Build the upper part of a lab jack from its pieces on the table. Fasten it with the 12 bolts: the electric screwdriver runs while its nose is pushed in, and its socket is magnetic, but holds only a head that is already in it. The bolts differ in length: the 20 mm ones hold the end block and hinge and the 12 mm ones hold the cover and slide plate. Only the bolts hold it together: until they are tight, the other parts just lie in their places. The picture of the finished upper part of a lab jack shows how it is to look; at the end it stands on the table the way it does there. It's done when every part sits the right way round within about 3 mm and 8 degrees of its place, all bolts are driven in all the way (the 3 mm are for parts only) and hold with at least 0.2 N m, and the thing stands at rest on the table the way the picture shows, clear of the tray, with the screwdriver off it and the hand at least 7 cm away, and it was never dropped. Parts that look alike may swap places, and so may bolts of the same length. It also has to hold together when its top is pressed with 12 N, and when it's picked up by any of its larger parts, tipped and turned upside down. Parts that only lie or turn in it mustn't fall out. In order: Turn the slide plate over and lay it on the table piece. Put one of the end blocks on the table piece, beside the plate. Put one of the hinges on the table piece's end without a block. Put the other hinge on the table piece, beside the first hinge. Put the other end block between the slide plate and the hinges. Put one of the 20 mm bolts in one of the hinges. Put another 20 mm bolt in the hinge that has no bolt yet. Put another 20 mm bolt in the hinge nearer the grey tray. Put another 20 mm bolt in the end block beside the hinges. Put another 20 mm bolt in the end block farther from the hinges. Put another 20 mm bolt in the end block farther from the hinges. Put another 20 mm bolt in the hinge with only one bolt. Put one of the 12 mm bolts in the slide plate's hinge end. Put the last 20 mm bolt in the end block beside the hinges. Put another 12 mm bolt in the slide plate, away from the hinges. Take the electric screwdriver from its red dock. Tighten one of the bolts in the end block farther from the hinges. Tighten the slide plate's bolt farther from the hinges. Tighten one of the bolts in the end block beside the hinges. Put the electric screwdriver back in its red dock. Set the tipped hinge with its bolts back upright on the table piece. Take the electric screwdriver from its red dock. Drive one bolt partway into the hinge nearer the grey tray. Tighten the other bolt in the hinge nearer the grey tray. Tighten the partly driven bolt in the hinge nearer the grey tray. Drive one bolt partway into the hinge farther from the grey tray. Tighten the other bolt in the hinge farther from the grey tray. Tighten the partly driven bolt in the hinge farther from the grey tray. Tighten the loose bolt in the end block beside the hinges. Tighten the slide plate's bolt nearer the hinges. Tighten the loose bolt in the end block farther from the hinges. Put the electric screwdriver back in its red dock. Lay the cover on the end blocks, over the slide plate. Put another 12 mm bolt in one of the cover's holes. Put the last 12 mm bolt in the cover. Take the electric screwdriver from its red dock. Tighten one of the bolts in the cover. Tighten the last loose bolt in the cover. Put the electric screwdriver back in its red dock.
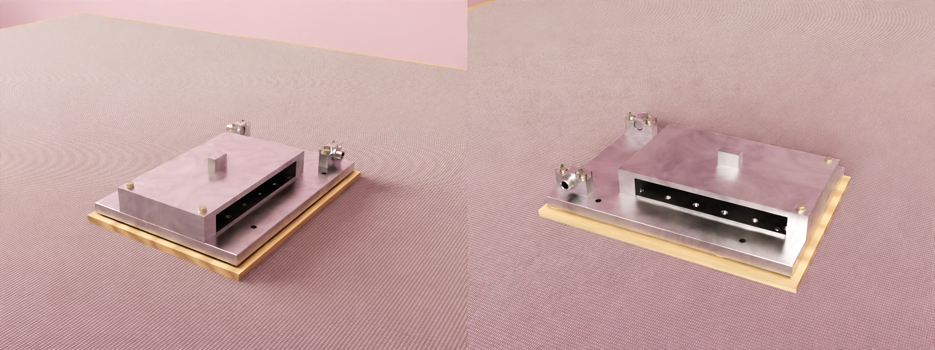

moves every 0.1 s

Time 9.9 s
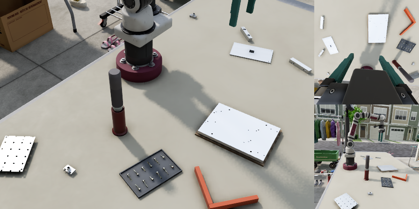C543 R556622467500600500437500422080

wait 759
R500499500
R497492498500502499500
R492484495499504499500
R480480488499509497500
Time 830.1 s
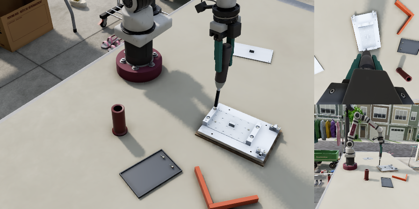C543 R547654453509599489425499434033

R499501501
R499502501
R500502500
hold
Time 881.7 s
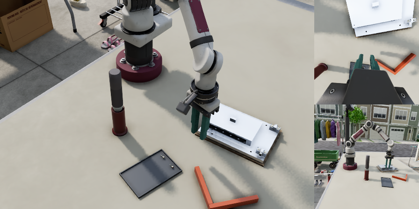C543 R530685417501600501568500426021

R463514471499509501500
R466520474499509501500
R474526480499507501500
R482529486499505501500
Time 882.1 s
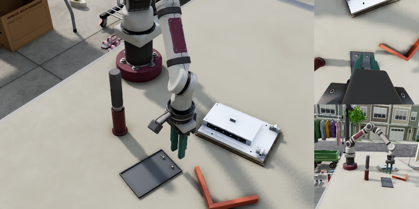C543 R514693404501600500557500418021

R490526492
R495519496
hold
R500503500
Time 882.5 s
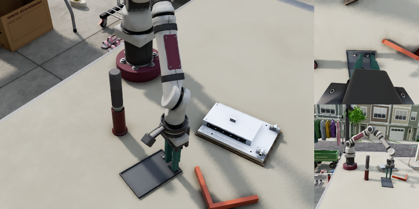C543 R511701402500600500555500416021

hold
hold
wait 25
R499500500
R498501500500498500500
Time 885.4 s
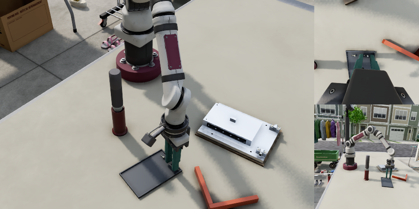C543 R511701402500600499555499416021

R498504500
R499507500
R500506500
R501503500
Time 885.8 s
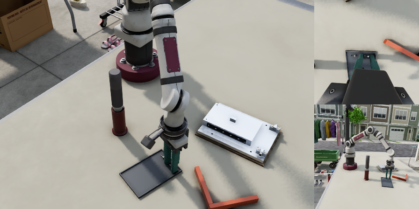C543 R511703402500600499556499417021

hold
R500500500500500500479
hold
hold
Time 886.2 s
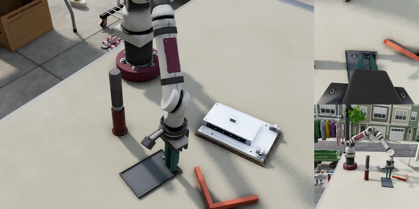C543 R511703402500600499556499417014

hold
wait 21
R500495500
R500488500
R502482507500504500500
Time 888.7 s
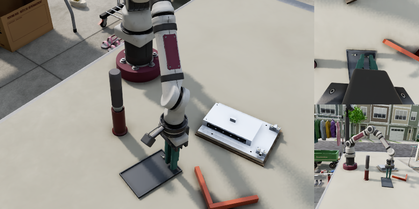C543 R511700403500600499556499417014

R504479517500511500500
R507482530501520500500
R510488539501526500500
R511494545501529500500
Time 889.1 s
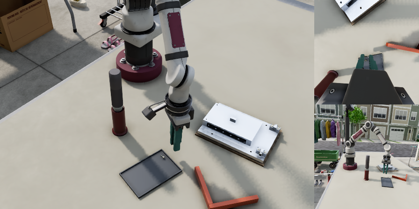C543 R513694413500600498534498406014

R511498547501531499500
R512503547501531499500
R513507547502531500500
R510513539502525500500
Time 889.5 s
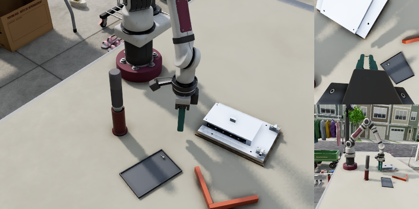C543 R518695435499600499485499401014

R505519527501517499500
R502520515501510499500
R501515506
R501509502500501500500
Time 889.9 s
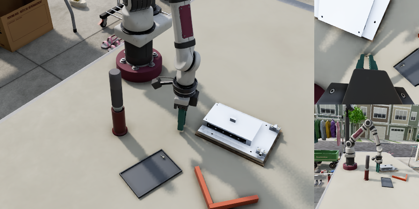C543 R519702440500600500473500404014

hold
hold
hold
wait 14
R500502500
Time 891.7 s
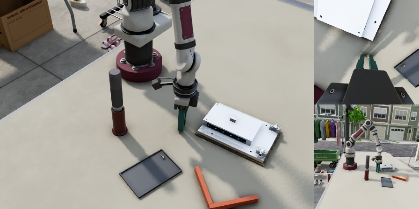C543 R519703440500600499474499404014

R499504500500500500514
R499503499500500500509
hold
R500500500
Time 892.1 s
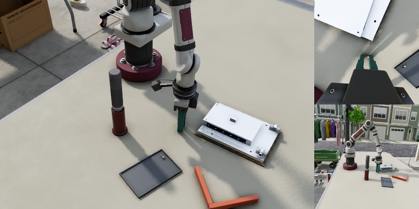C543 R519704440500600499473499404014

hold
hold
R500498500
R500493500500498500500
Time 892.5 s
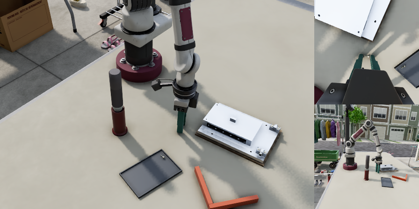C543 R519703440500600499474499404023

R500490500500494500500
R500492499500486500500
R500496499500478500500
R500498498500472500500
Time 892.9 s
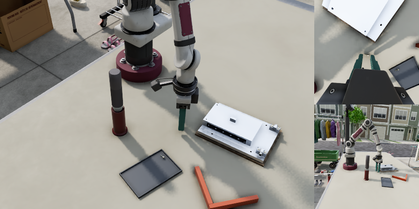C543 R519701440500600499497499400023

R500499498500470500500
R500499498500470500500
R500500499500470501489
R501500499500470501500
